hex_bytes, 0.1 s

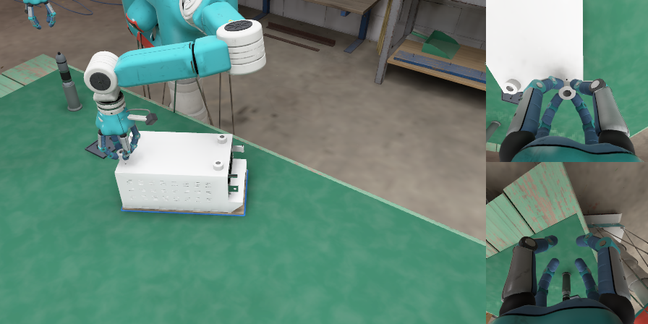R -702 659 1499, 0 100 0, 96 0 -27, 42, tips 0 -28 124, 27 0 123, 0 28 123, -27 0 123. L -287 678 811, 0 100 0, 58 0 -81, 20, tips 0 16 123, 16 0 123, 0 -18 122, -17 0 123. Base. Camera 848, 0 66 75, 100 0 0

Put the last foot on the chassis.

800800800800800800A9E8008008008008008008008008008008008008057FE825800800800F59800800800800800800800800800800800800800800800
